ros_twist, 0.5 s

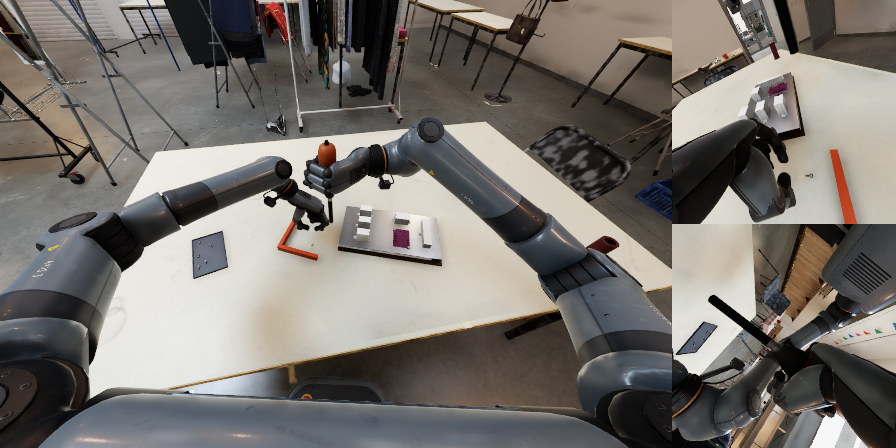R 517 86 307, 42 91 -5, -91 42 -3, 0, tips 38 58 105, 24 37 70, 6 36 69, -13 33 63. L 560 94 48, -23 1 -97, -19 98 5, 4, tips 17 -32 108, 25 -61 109, 6 -44 75, -13 -41 67. Base. Camera 127 3 601, 64 2 -77, 4 -100 0

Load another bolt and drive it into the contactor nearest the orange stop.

right_twist: {linear: {x: 0.000, y: 0.000, z: 0.000}, angular: {x: 0.00, y: 0.00, z: 0.00}}
right_gripper: {position: 0.000}
right_thumb: {thumb_x: 0.000, thumb_y: 0.000, thumb_z: 0.000}
right_index: {index_x: 0.000, index_y: 0.000, index_z: 0.000}
right_middle: {middle_x: 0.000, middle_y: 0.000, middle_z: 0.000}
right_ring: {ring_x: 0.000, ring_y: 0.000, ring_z: 0.000}
left_twist: {linear: {x: -0.037, y: -0.006, z: -0.072}, angular: {x: 0.00, y: 0.01, z: 0.04}}
left_gripper: {position: 0.004}
left_thumb: {thumb_x: 0.000, thumb_y: 0.000, thumb_z: 0.000}
left_index: {index_x: 0.000, index_y: 0.000, index_z: 0.000}
left_middle: {middle_x: 0.000, middle_y: 0.000, middle_z: 0.000}
left_ring: {ring_x: 0.000, ring_y: 0.000, ring_z: 0.000}
cmd_vel: {linear: {x: 0.000, y: 0.000}, angular: {z: 0.000}}
